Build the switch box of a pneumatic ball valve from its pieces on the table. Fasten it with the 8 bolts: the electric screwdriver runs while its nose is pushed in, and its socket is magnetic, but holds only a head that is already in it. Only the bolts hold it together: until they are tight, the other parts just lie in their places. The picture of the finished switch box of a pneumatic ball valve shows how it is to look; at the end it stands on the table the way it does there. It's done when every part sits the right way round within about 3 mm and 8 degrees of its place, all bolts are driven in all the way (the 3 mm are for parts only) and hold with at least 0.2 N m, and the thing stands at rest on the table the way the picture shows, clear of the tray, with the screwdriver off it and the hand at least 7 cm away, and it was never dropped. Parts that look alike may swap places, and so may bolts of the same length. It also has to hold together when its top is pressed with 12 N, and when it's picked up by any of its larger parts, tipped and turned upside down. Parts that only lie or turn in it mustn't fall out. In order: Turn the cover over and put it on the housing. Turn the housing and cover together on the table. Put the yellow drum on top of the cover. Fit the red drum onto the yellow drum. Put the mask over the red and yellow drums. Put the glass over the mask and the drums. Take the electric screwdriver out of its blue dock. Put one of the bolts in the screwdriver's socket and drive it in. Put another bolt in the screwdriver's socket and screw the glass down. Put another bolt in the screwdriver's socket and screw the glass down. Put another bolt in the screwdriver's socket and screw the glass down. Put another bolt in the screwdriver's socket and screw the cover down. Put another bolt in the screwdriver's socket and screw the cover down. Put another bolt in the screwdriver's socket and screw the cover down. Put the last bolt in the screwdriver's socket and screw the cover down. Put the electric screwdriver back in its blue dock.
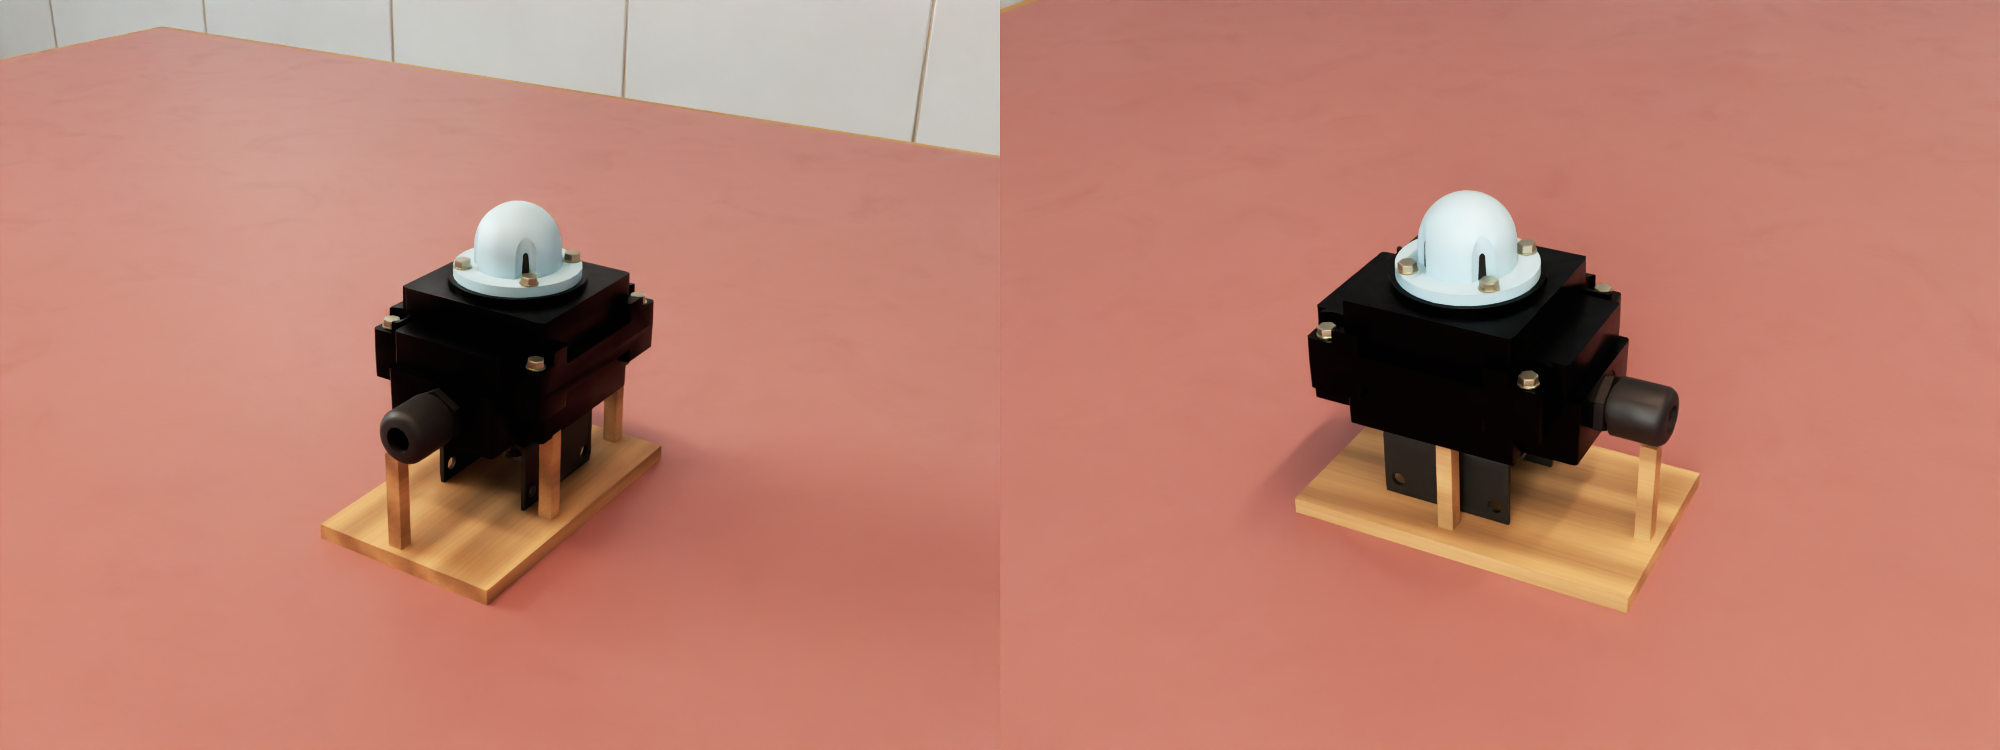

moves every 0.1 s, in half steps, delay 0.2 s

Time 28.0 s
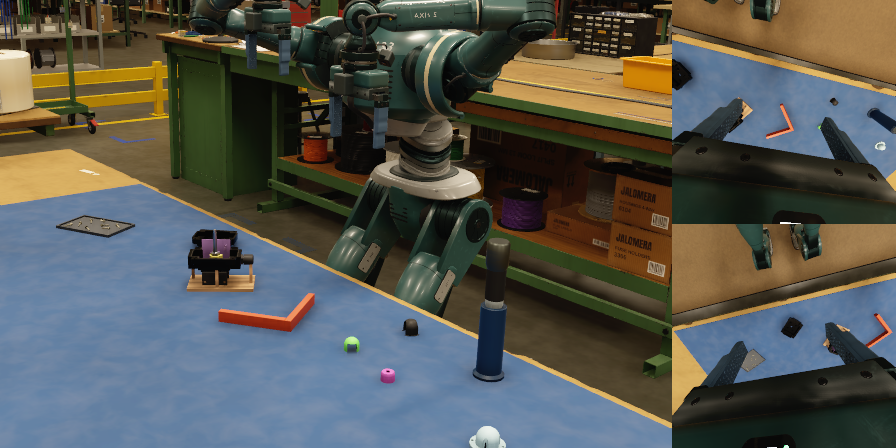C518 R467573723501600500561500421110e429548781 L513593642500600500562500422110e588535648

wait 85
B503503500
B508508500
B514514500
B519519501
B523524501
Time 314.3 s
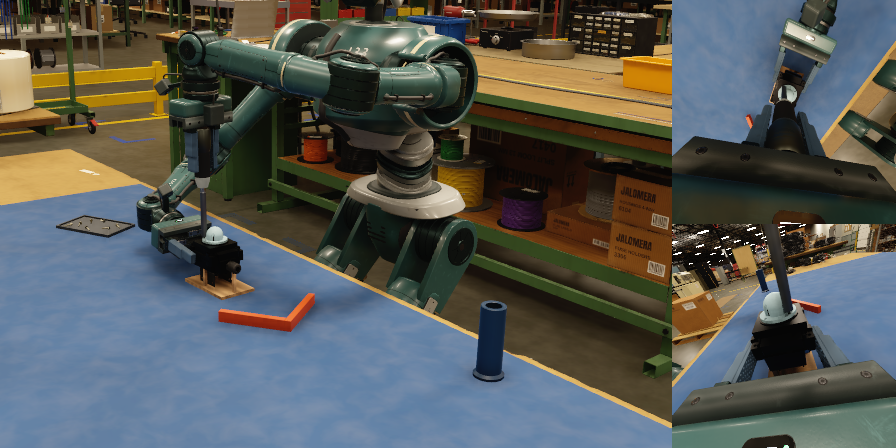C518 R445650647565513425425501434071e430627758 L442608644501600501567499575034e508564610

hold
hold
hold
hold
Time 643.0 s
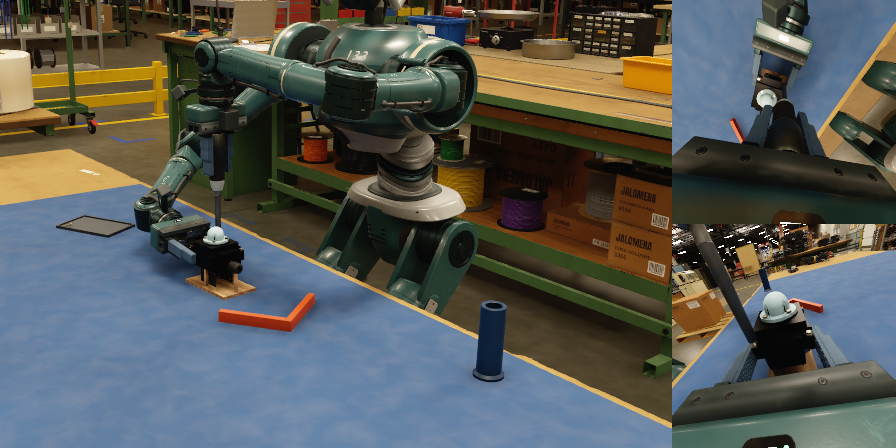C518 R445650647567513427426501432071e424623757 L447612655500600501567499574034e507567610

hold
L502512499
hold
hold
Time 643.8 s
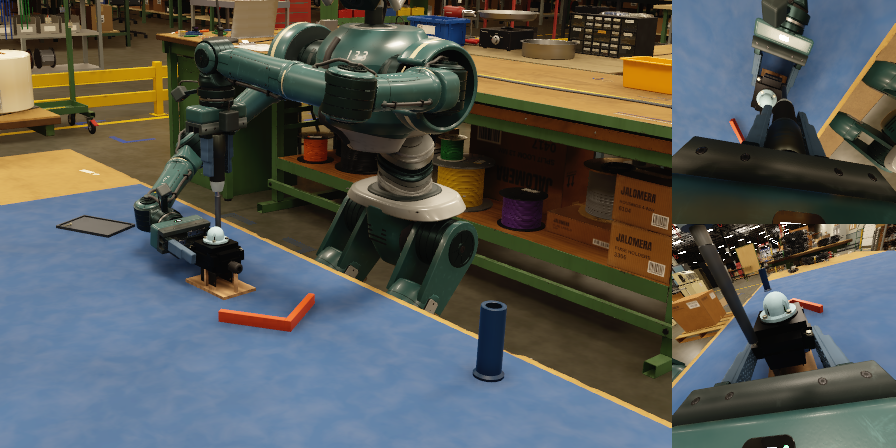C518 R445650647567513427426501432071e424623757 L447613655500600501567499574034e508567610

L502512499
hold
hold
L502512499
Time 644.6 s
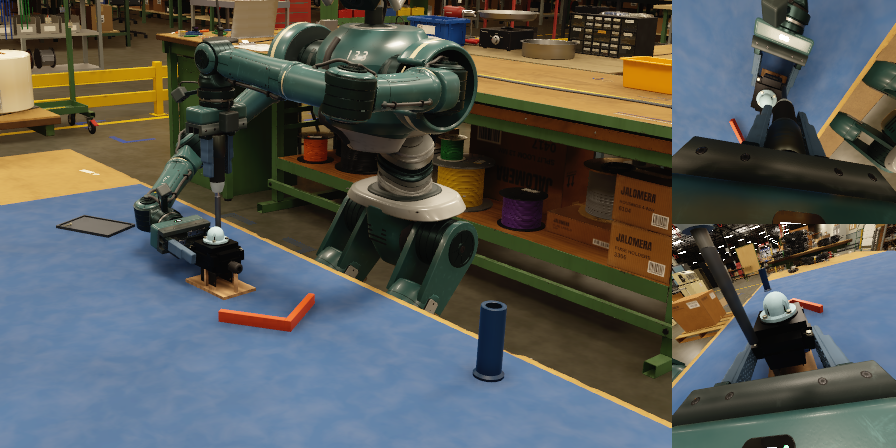C518 R445650647567513427426501432071e424623757 L447613655500600501567499574034e508567610

hold
L502512499
hold
hold
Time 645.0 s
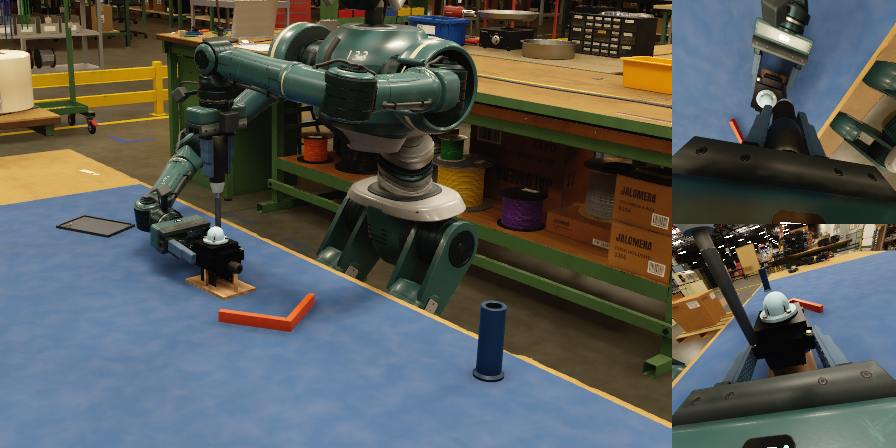C518 R445650647567513427426501432071e424623757 L447613655500600501567499574034e508567610

L502512499
hold
hold
L502512499
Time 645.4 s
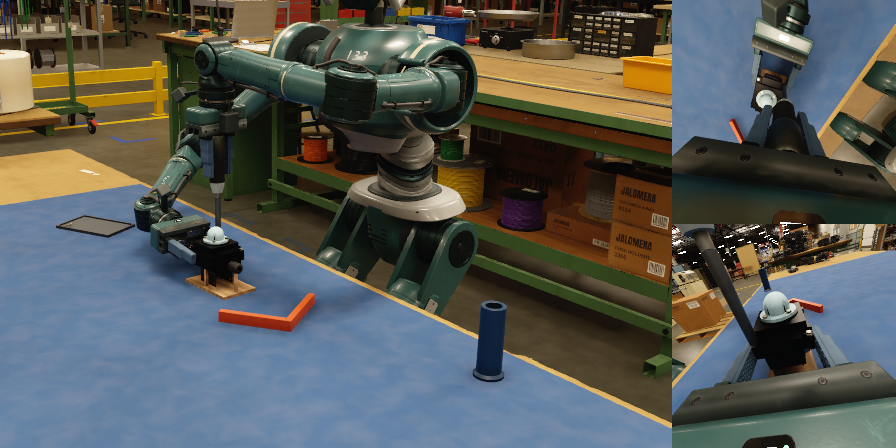C518 R445650647567513427426501432071e424623757 L447613655500600501567499574034e508567610

hold
hold
L502512499
hold
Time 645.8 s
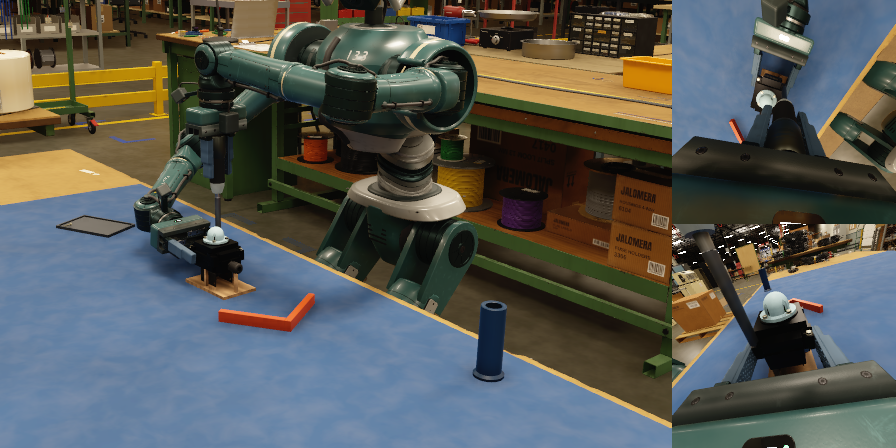C518 R445650647567513427426501432071e424623757 L447614655500600501567499575034e508567610

hold
L502512499
hold
hold
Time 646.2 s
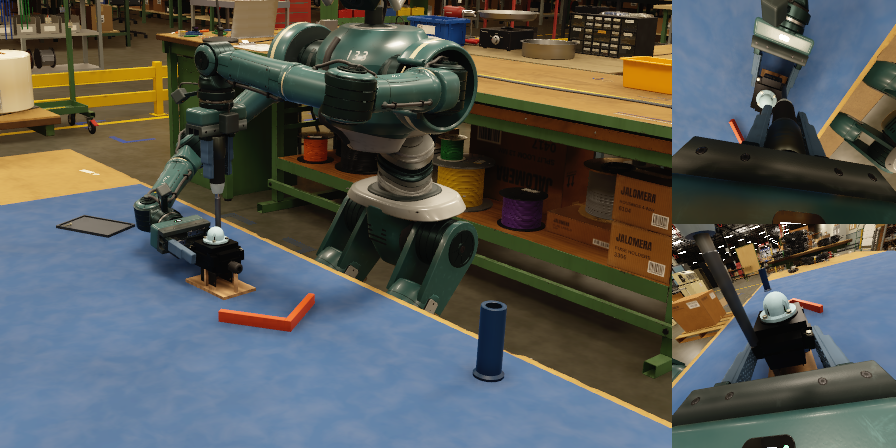C518 R445650647567513427426501432071e424623757 L447614655500600501567499574034e508567610

L502512499
hold
hold
hold
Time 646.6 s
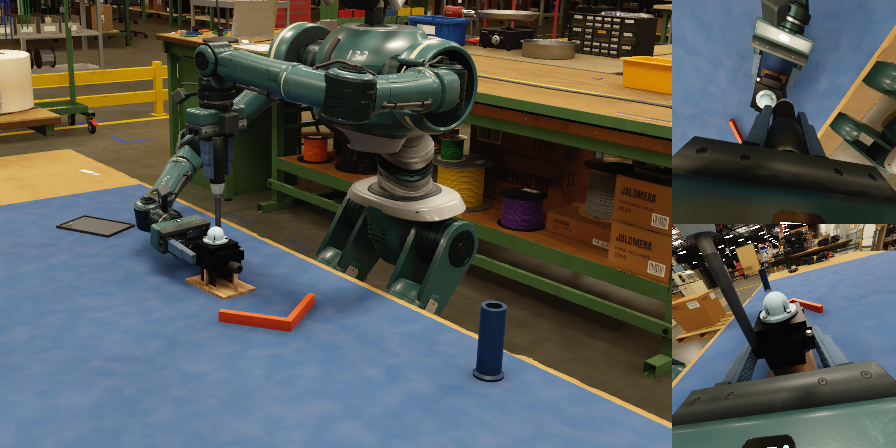C518 R445650647567513427426501432071e424623757 L447614655500600501566499575034e508568610

hold
Le496538501
hold
hold
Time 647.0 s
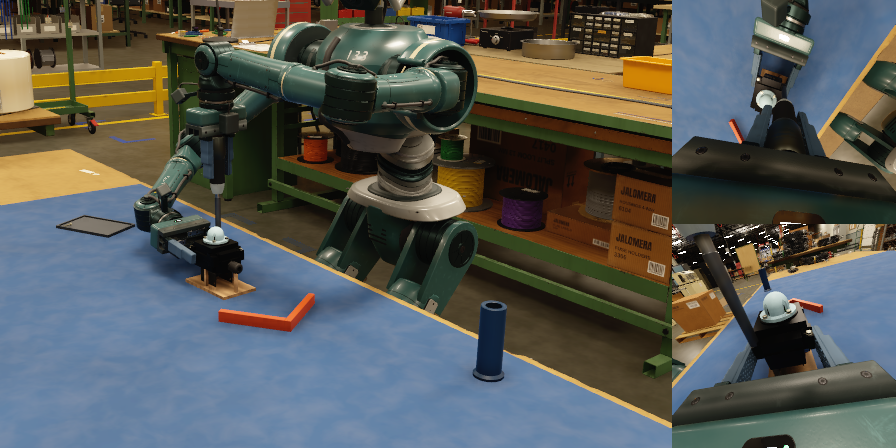C518 R445650647567513427426501432071e424623757 L447614655500600501567499575034e508568610

hold
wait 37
L500508500
L500502500
L502492499
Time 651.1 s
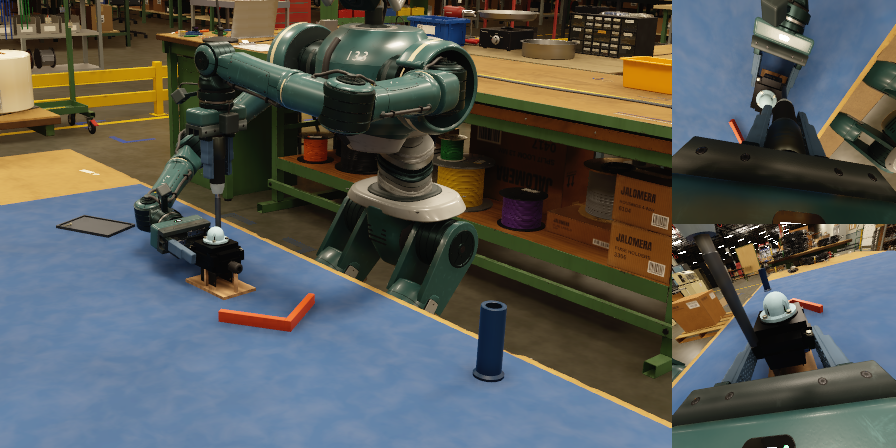C518 R445650647567513427426501432071e424623758 L447614655500600501567499574034e507572610

L502480499
L500464497
R498500501500500500514 L499448498e498462504
R500500500500500500513 L499448498
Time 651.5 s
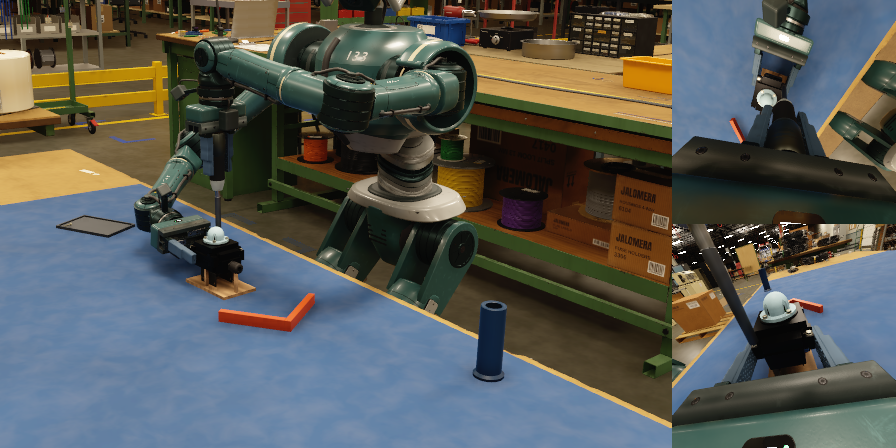C518 R446650647567513427426501432071e424623758 L447611655501600501567499574034e507571610

L500454500e503456503
R500502500 L500464500e505460503
R498500501 L499478498
R495500504 L500490500
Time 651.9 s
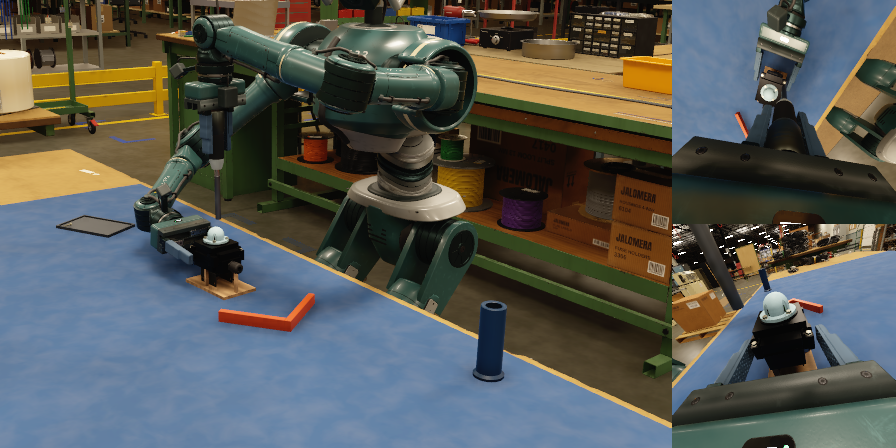C518 R445650647567513427426501432084e424623758 L447601655501600501567499574034e507563611

R488496510
R478496523
R465496536503500500500
R454494551507500499500
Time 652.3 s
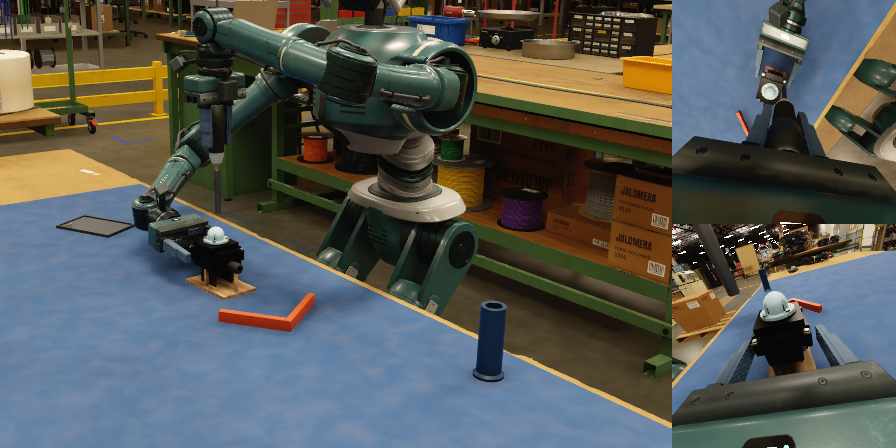C518 R444650648567513427426501432084e424623759 L447599655501600501567499574034e507560612

R444492561516498500500
R431494567531500503500
R423496570544502503460
R420496576552504504460e462420536
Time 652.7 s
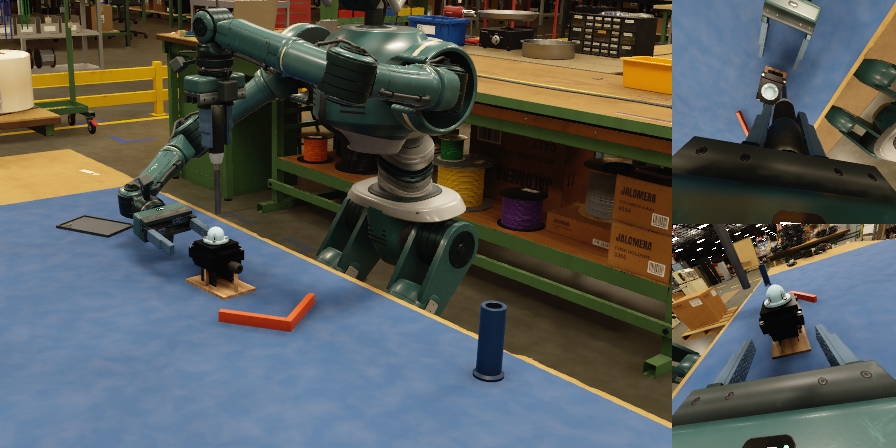C518 R433649660567520429427507433084e420619766 L447599655501600501567499574034e507560612

R418496580558508504460
R415496579559514506460
R414498581558520507460
R411498580556526509460
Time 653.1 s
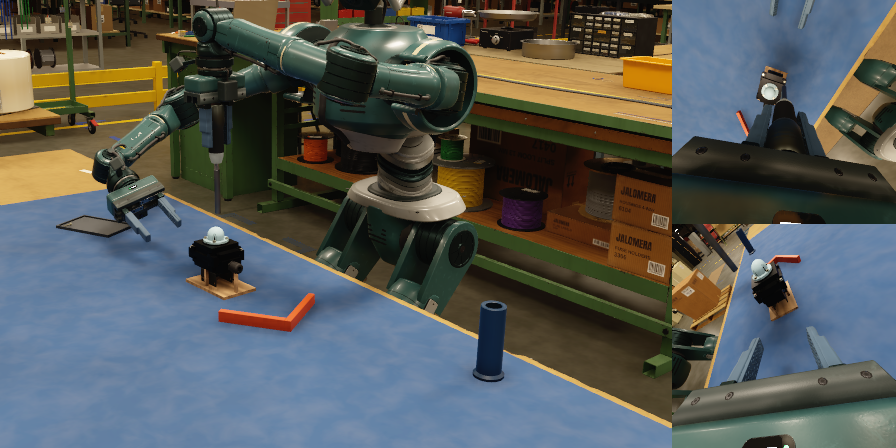C518 R416648676563548439423529443057e413603774 L447599655501600501567499574034e507560612

R411498580554530510500
R409498582554534510500
R409498582553538511500
R412502579550542514500
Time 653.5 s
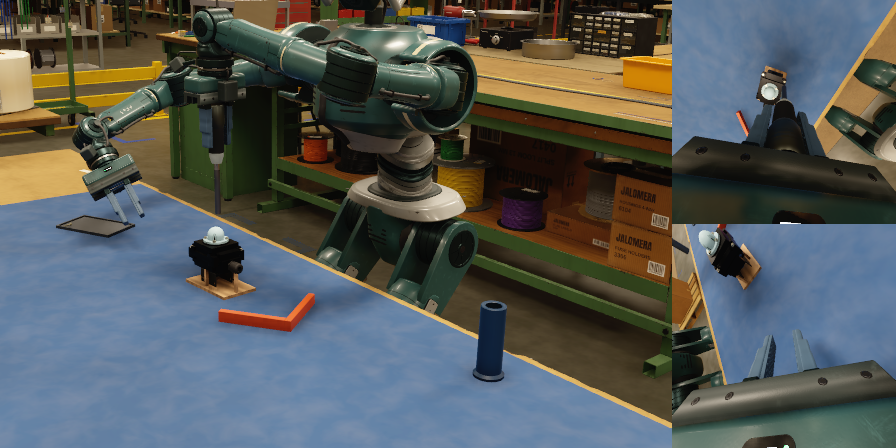C518 R397647693548574453412541475021e410591780 L447599655501600501567499574034e507560612

R411506580550546516500
R409510582547550516500e498468504
R408514583544552519500
R409520582540556521500
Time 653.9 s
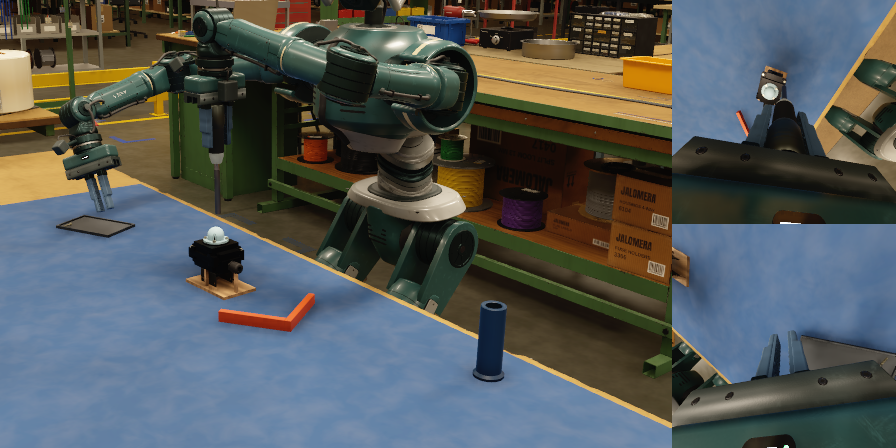C518 R378648710528592471408534519012e409583783 L447599655501600501567499574034e507560612

R418528577538556521500 L500500500
R434538562531548519500
R454544542521536516500
R475538523513520510500
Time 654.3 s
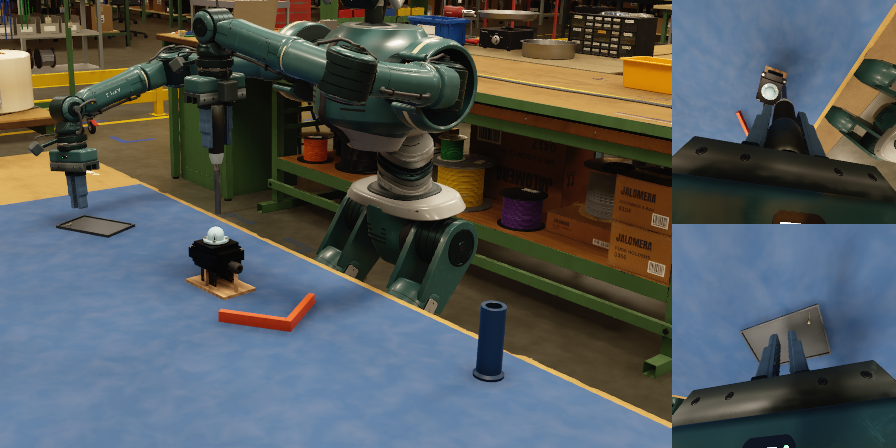C518 R360652727507599492421510560012e408580783 L447599655501600501567499574034e507559612

R489526509505508503500
R497512500501502502500 L500498500
hold
hold
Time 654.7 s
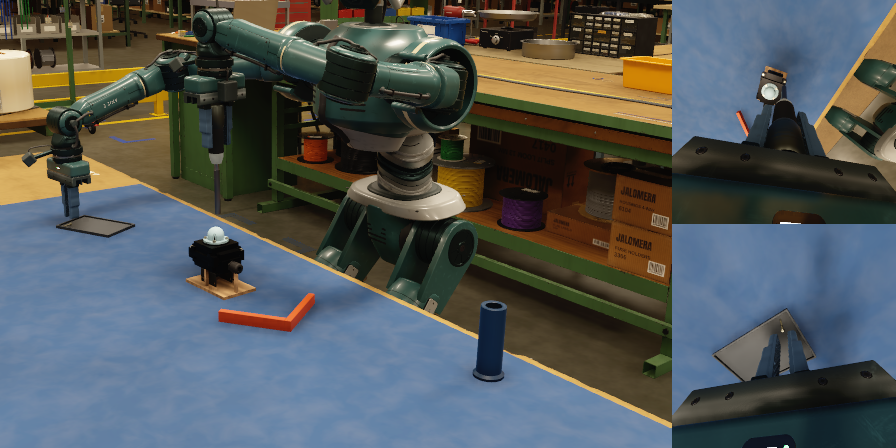C518 R355659732501600499430501571012e408582779 L447599655501600501567499574034e507559612

hold
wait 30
R500504500500504500500
R503508500500508500500
R503516500500508500500
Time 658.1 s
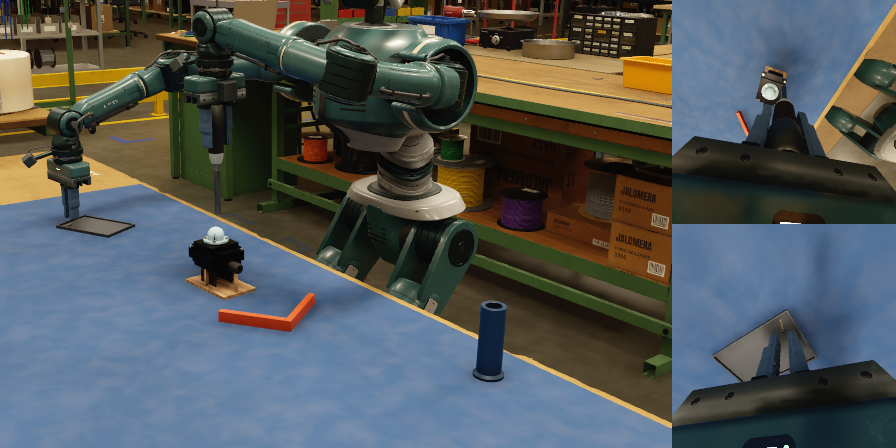C518 R355659731500600499430501571012e408582779 L447599655501600501567499574034e507559612

R500520500500508500500
R500518500
R500512500500502500488
hold
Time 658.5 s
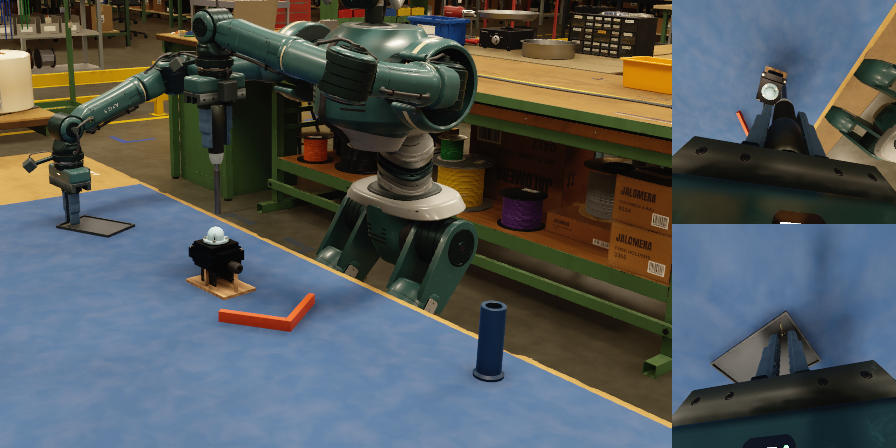C518 R355663731500600499434501575012e408583779 L447599655501600501567499574034e507559612

hold
hold
hold
hold
hold
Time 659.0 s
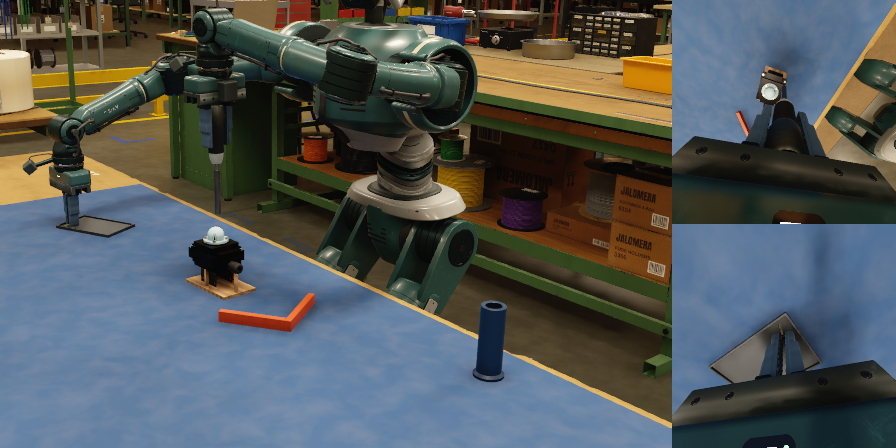C518 R355663731500600500434500575006e408584778 L447599655501600501567499574034e507559612

R502498499500504500500
R504494499500508500500
R508490501500522500500
R514490501500538500500
R518496500500550500500
R521500501500554500500
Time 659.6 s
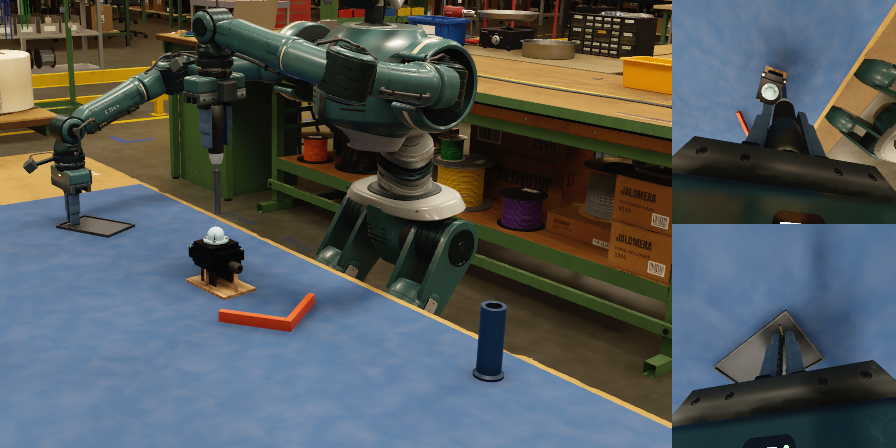C518 R356662731500600500440500580006e408583779 L447599655501600501567499574034e507559612

R517506502500544500500
R511508501500530500500e499496506
R506510498499516498500 Le503498500
R502506499500506500515
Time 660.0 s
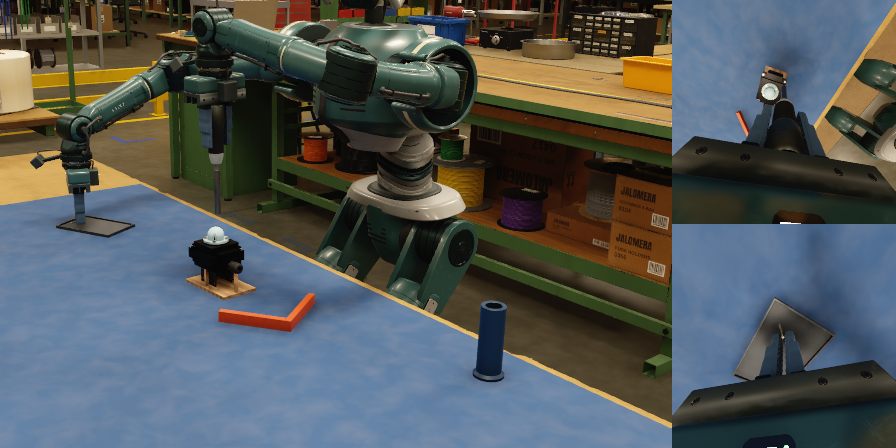C518 R360662731500600500472500596006e409583783 L447599655501600501567499574034e507559612

R499504498500500500506
hold
R500502500
hold
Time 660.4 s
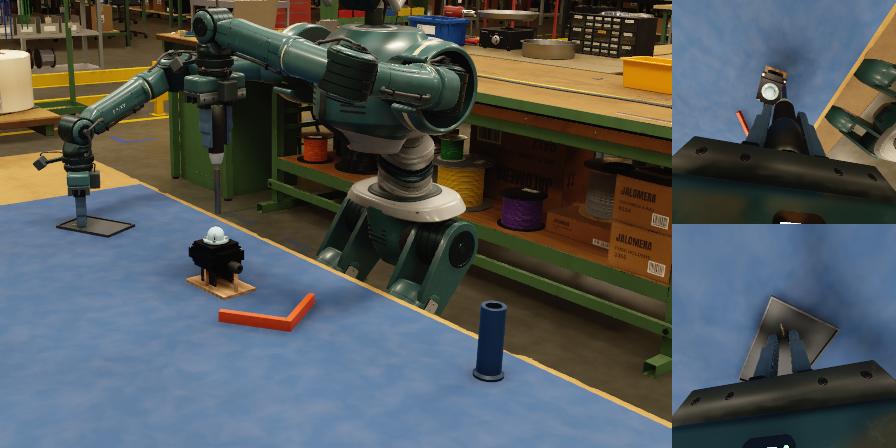C518 R361663731500600500479500598016e409582782 L447599655501600501567499574034e507559612

R502494499500494500500
R499486498500484500500
R496482498500464500500
R494486499500440500497
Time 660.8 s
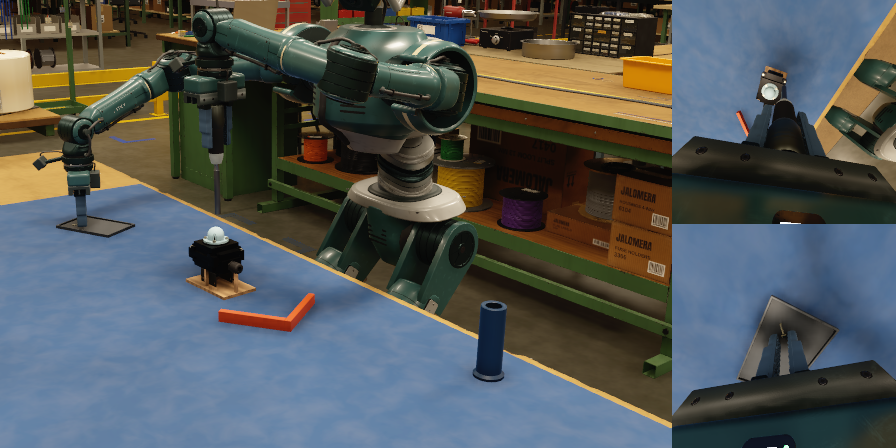C518 R361663731500600500476500597012e409582782 L447599655501600501567499574034e507559612

R494492499500422500506
R494498499500414500514
R497500500500410500500
R497500500500408500496
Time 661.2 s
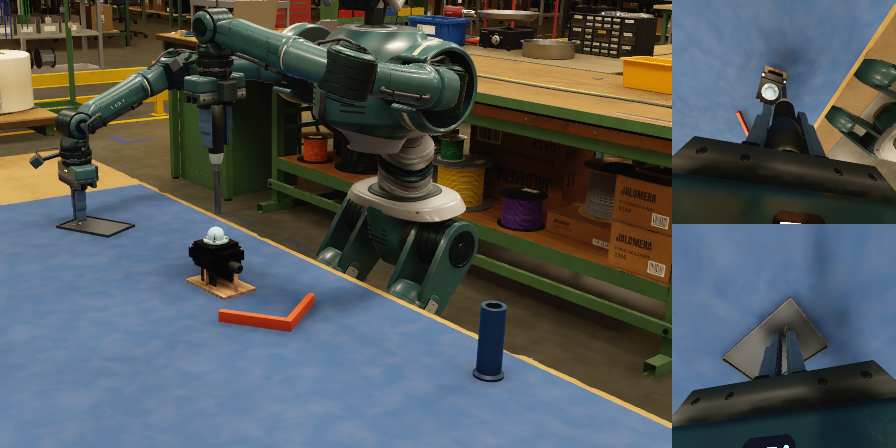C518 R360660731500600500435500576009e409581782 L447599655501600501567499574034e507559612

R494498499500406500500
R494500499500406500500
R496500501500406500500e498496494
R497500500500406500500
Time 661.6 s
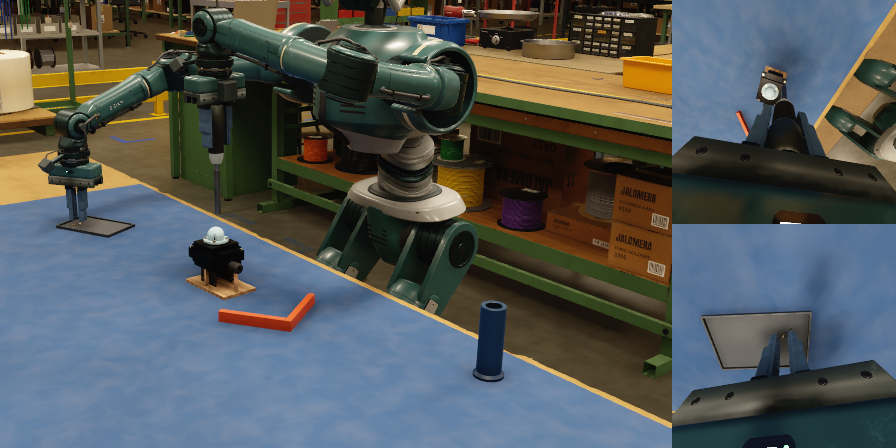C518 R359660731500600500402500518009e408582782 L447599655501600501567499574034e507559612

R497498500500406500500
R497498500500408500500
R494496499500406500500
R494498499500406500500
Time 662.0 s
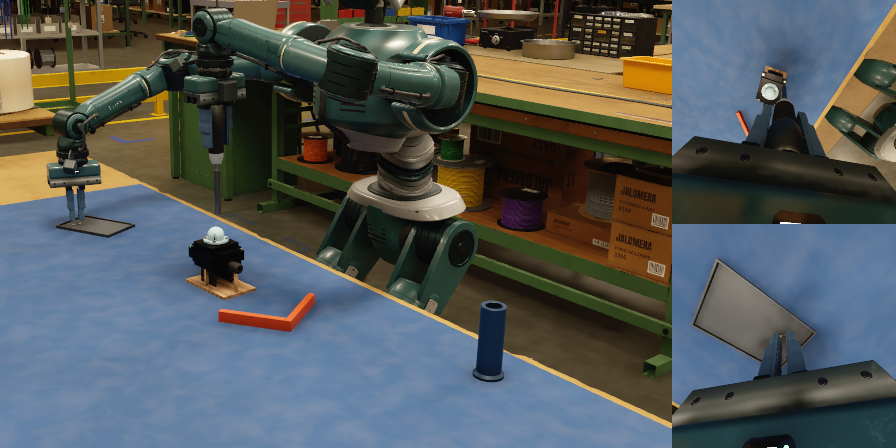C518 R358660731500600500412500452008e408582781 L447599655501600501567499574034e507559612

R496500498500406500500
R496500498500406500500
R496500498500410500500
R496498498500418500500
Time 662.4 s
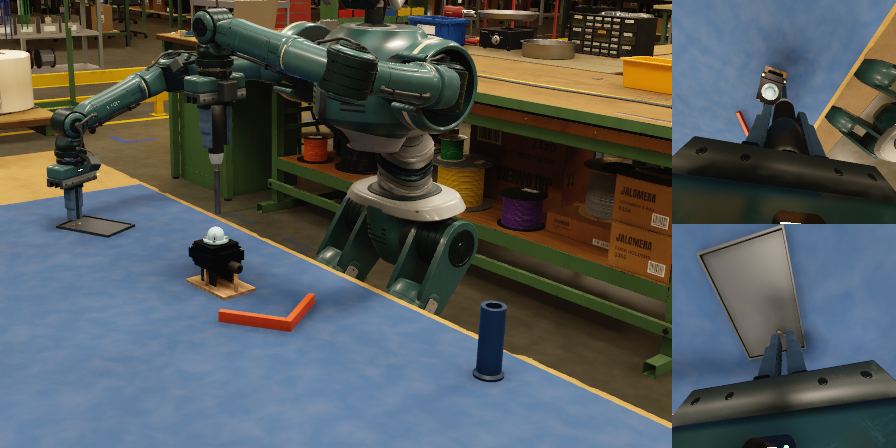C518 R357660730500600500463500407008e408582781 L447599655501600501567499574034e507559612

R497500500500436500500
R497500500500458500500
R499500498500478500500
hold
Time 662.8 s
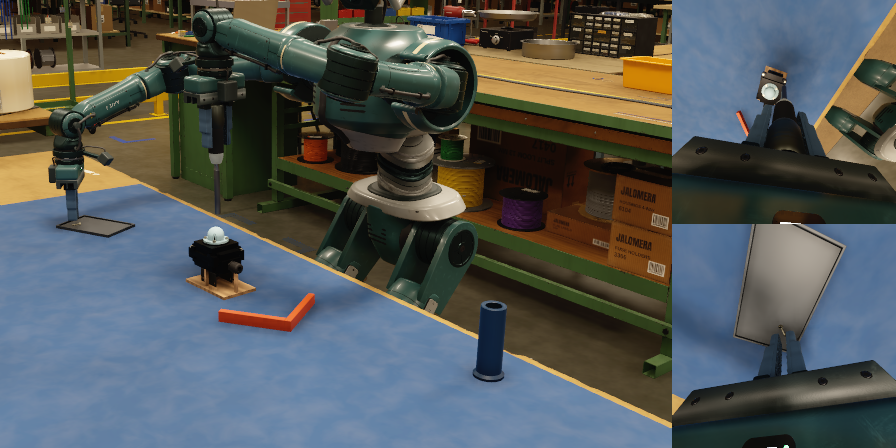C518 R356660730500600500515500401008e408583780 L447599655501600501567499574034e507559612

hold
R500500500
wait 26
R500502500
R500506500
R500510500
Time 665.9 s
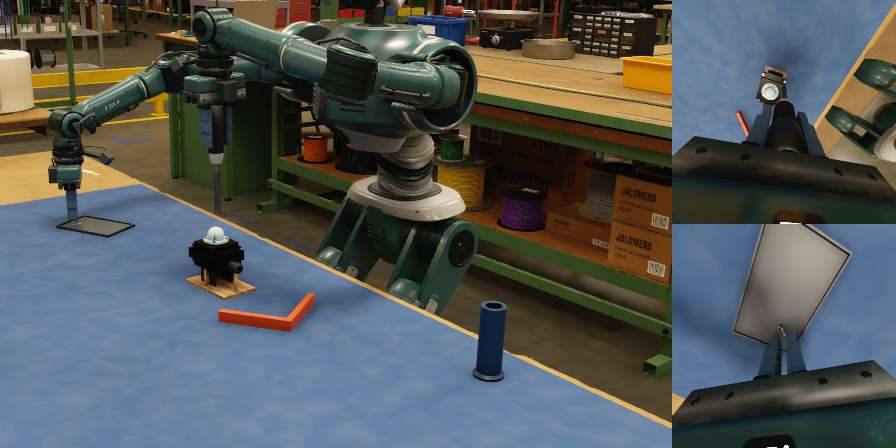C518 R356660730500600500521500402008e408583780 L447599655501600501567499574034e507559612

R498516501
R500516503
R501512502
R500506500
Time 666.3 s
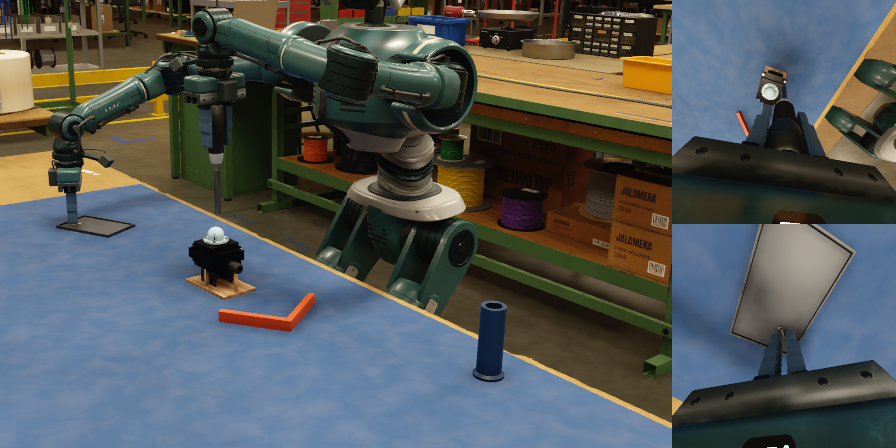C518 R356662730500600500521500402008e408584779 L447599655501600501567499574034e507559612

hold
R500500500502500499503
R500500500502500499503
R500500500500500500497
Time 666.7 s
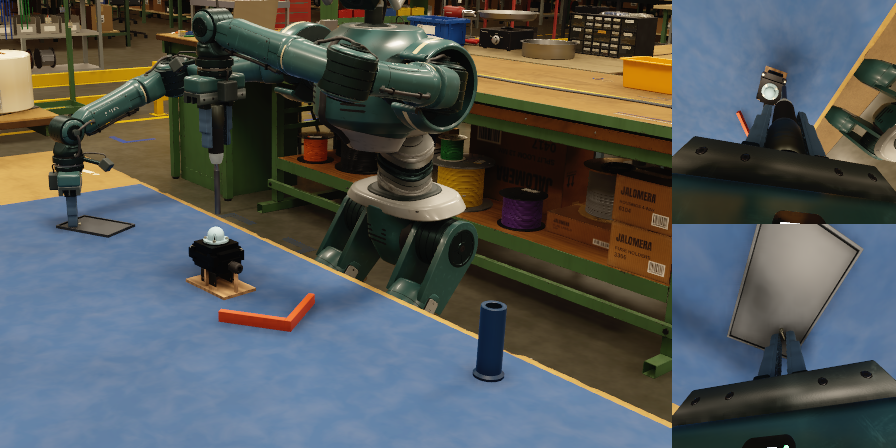C518 R356663730500600500521500402008e408585778 L447599655501600501567499574034e507559612

hold
hold
hold
hold
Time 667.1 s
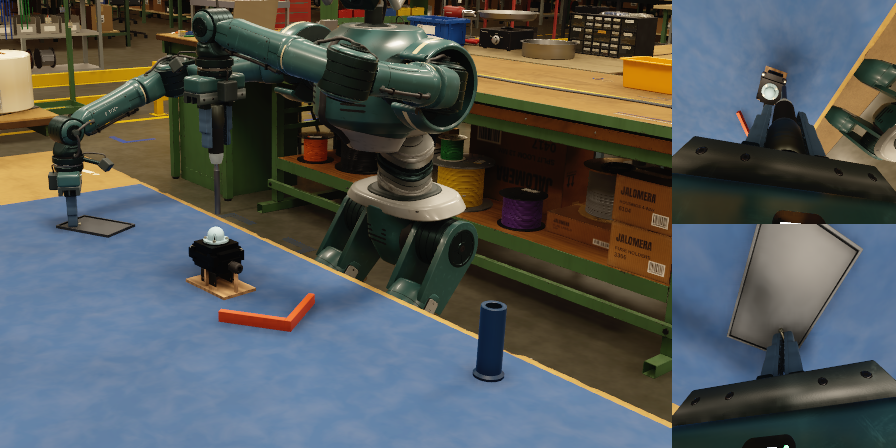C518 R356663730501600500521500402004e408585778 L447599655501600501567499574034e507559612

hold
R501500502
hold
R503500500
R504502502
hold
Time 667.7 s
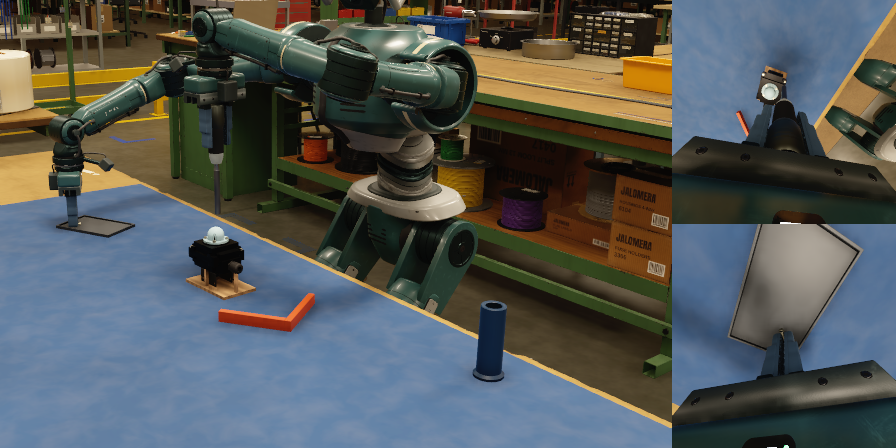C518 R356663730501600500521500402004e408585778 L447599655501600501567499574034e507559612

hold
R501504502500500500495
hold
R501502502
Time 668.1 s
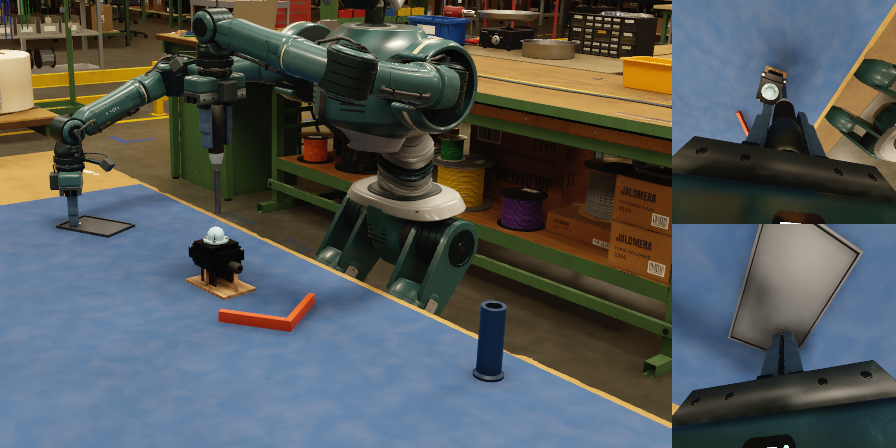C518 R356663730501600500521500402004e408584779 L447599655501600501567499574034e507559612

R500496500e499490498 L498498501500496500500
R502486496499500498500 L497498503500486500500
R507466487495502494500 L493498504500468500500
R521454475490508488500 L488498504500454500500
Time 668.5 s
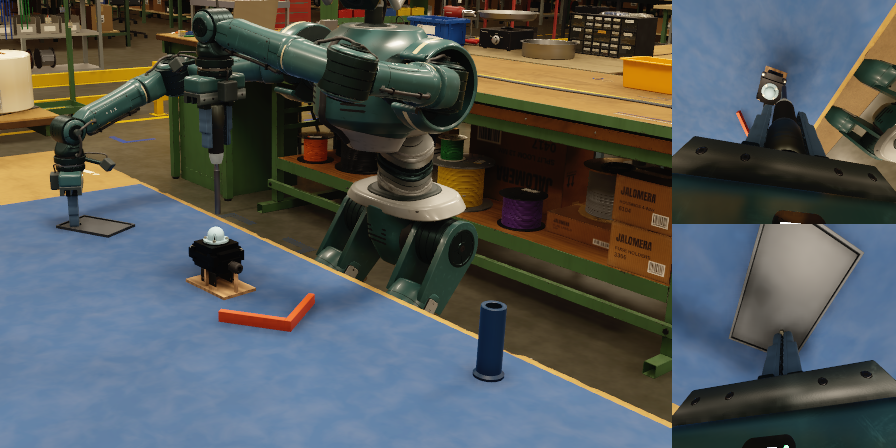C518 R357663731501600500521500402002e408584779 L447599655501600501566499575034e507559612

R546452455481514480500 L485496507498444501500
R569458439474518472500 L482496510498438501500
R583464427472520466500 L482496510500436500500
R592474420473524460500 L482498510500434500500
